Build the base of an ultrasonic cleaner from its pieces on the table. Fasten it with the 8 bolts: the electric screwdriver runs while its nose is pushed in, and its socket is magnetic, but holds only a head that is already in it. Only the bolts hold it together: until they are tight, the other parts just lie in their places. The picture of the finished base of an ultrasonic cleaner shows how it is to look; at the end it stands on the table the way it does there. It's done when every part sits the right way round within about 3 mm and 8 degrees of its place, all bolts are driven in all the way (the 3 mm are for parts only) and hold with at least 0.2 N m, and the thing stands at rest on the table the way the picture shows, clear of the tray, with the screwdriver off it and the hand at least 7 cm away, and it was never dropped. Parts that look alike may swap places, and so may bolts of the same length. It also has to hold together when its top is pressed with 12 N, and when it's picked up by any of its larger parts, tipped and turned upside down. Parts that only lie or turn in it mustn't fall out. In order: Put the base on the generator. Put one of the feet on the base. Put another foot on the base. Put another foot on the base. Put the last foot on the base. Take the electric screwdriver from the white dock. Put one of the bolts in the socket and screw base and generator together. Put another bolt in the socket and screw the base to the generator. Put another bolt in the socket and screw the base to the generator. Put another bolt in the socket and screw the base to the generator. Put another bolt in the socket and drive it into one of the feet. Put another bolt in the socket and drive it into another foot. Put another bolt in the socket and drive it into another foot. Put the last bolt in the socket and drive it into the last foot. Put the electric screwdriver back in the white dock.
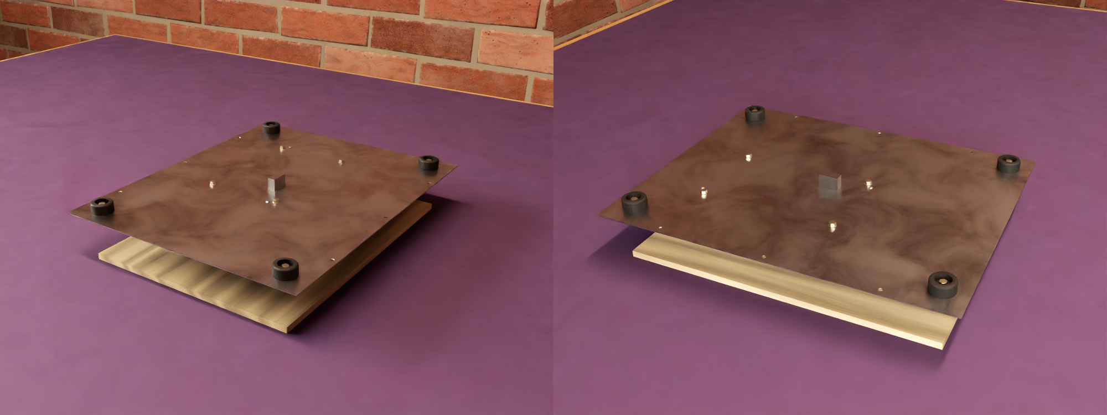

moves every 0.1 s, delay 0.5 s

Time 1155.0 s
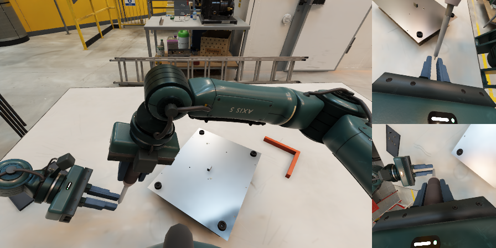C541 R468581301456590499588543520030e561550312 L450609297581558506507502400017e362548244

R540497530500500492500 L451503513495481516500
R540498531500500492500 L452505518493480517500
R540498531501500492500 L453506521492479517500
R540499530501500492500 L455507522490478516500
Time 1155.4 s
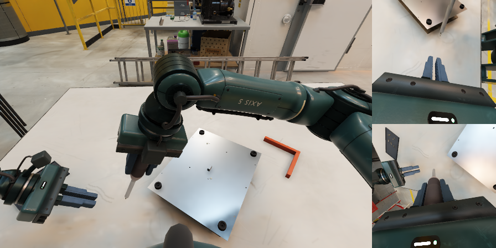C541 R475578305459591499589540520030e567548311 L433608298570570518524501403007e361543231

R540499530500500492500 L455507523489478516500
R540499531500500492500 L456506522488478515500
R541498532501500492500 L456505522486478514500
R541498531501500491500 L456505521485478513500e503504535
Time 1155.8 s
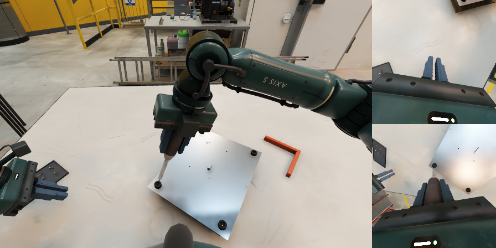C541 R492576318470596499593529520030e577545309 L413609306544586527551501414007e361541227

R541498530501500491500 L458506519485479511500
R540499529501500492500 L465509515487482509500
R538500528500500493500 L474513512490487507500e506505528
R530504522500500494500 L486513507494493504500
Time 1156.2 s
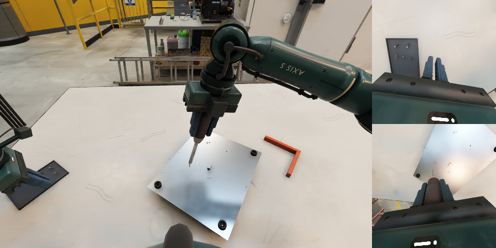C541 R510576332482598499596518521030e585542306 L395612316516597520576501435007e361544237

R519509514501500496500 L495511503
R509511506501500498500 L500507499
R502510502 L501503500
hold
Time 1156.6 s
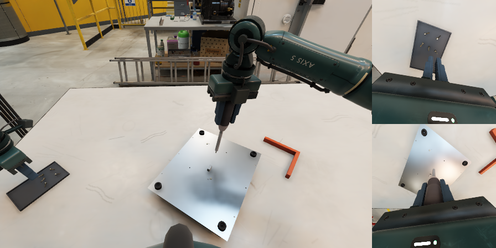C541 R527577345494600500598506521030e589541304 L379617324499600503590502457007e363547250

L500500500
R499499499
hold
hold
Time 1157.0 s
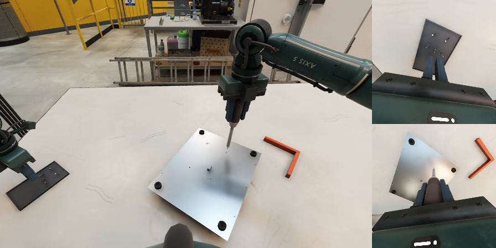C541 R532581349498600500598502521030e590542303 L378620324498600501591502459007e364547253

hold
hold
hold
hold
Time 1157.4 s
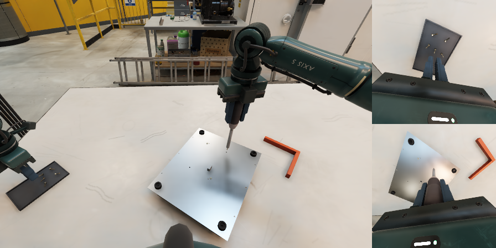C541 R532581348498600500598502521030e590542303 L378620324498600501591502459007e364547253

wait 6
R500500500
R500502500
R500504500
R500505499
R500505499
R500505500
R500504500
R500503500
R500502500
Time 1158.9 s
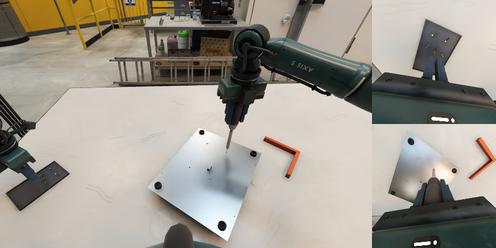C541 R532583348498600500598502521030e590543303 L378620324498600501591502459007e364547253

R500501500
R500501500
hold
R500501500
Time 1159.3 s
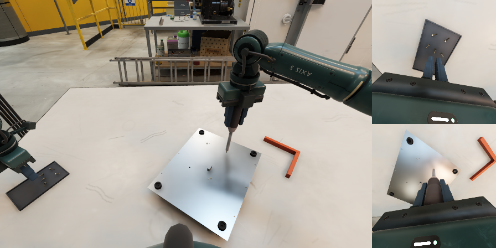C541 R532585348498600500598502521030e590544303 L378620324498600501591502459007e364547253

hold
R500501500
hold
hold
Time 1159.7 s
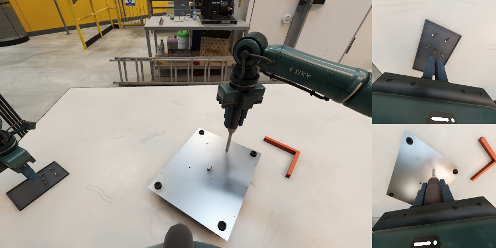C541 R532586348498600500598502521030e590544303 L378620324498600501591502459007e364547253

hold
hold
hold
hold
Re499507500
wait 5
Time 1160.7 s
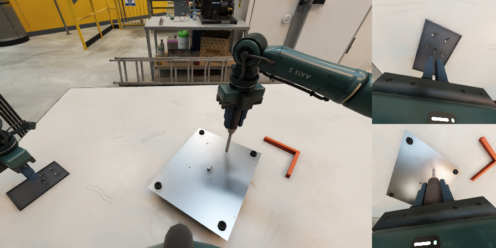C541 R532586348497600500598502521030e590545303 L378620324498600501591502459007e364547253

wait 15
R500502500 L500503501
R500503500 L500507501
R501504500 L501512501
R501505500 L501516502
R500505500 L501516502
R500505500 L501513501
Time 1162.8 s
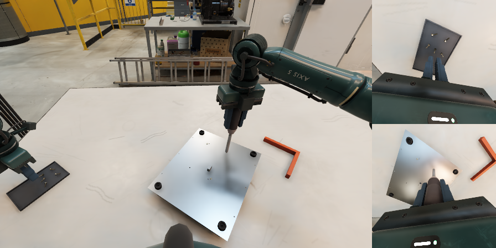C541 R532587348497600500598502521030e590546303 L378620324498600501591502459007e364547253

R500505500 L500509501
L500506501
L500503501
hold
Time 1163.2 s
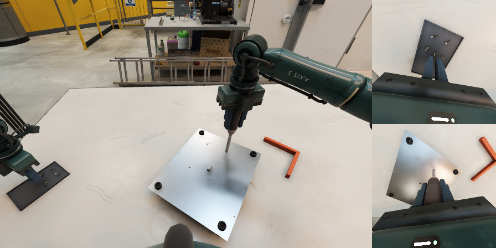C541 R532587348497600500598503521030e590547303 L379626325498600501591502459007e365549255

R500505500 L500501500500500500493
hold
hold
hold
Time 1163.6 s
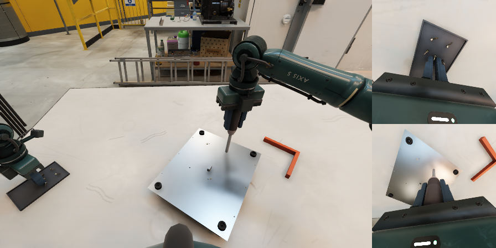C541 R532588348497600500598502521030e590547303 L379629325498600501591502459007e365550256

hold
hold
hold
hold
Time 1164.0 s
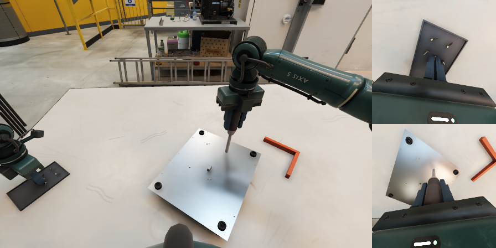C541 R532588348498600500598502521030e590547303 L379629325498600501591503459002e365550256

hold
hold
hold
R500504500 L500498500
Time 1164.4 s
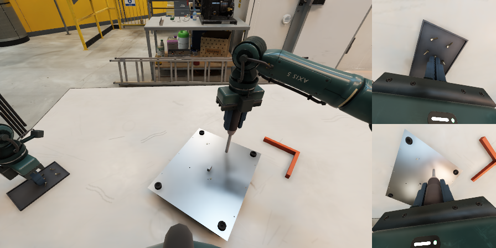C541 R532588348498600500598502521030e590547303 L379629325498600501591503459002e365550256

L500494500
R500504500 L500487501
L500481500
R500504500 L499482500
